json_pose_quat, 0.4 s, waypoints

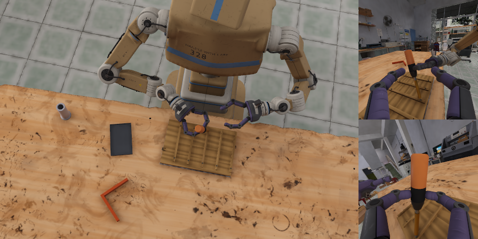R 401 6 146, 63 78 1, 71 -57 -41, 23, tips 0 -20 130, 0 19 130. L 337 87 188, 36 -93 0, -93 -36 0, 56, tips 0 36 146, 0 -36 147. Base. Camera 995 -35 1742, -37 -4 -93, -16 99 2
{"right": {"position": [0.401, 0.006, 0.146], "rotation": [0.433, -0.685, -0.163, -0.562], "gripper": 0.023, "thumb": [0.000, -0.020, 0.130], "index": [0.000, 0.019, 0.130]}, "left": {"position": [0.337, 0.087, 0.188], "rotation": [0.400, 0.584, -0.400, 0.582], "gripper": 0.056, "thumb": [0.000, 0.036, 0.146], "index": [0.000, -0.036, 0.147]}, "base": [0.000, 0.000, 0.000]}

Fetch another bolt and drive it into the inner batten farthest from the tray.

{"right": {"position": [0.402, 0.005, 0.150], "gripper": 0.008, "thumb": [0.000, -0.007, 0.123], "index": [0.000, -0.001, 0.117]}, "left": {"rotation": [0.399, 0.584, -0.400, 0.582], "thumb": [0.000, 0.037, 0.146], "index": [0.000, -0.036, 0.146]}}
